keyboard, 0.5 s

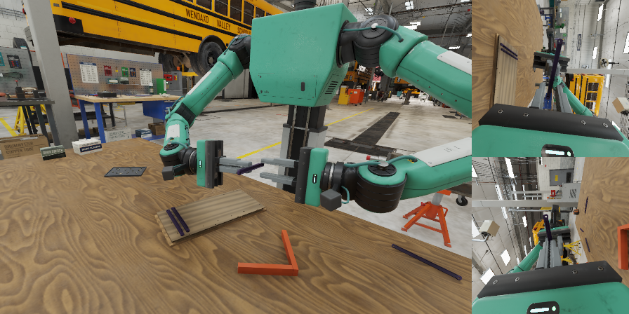R 28 171 429, 86 -13 -49, 2 98 -22, 3. L 77 176 437, -87 7 50, 2 -98 19, 22. Base. Camera 1155, 1 33 94, 100 -4 0

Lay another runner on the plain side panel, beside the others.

R> a13 f19 w11 j13 x3 L> d96 f27 s15 i5 q4 l22 z2
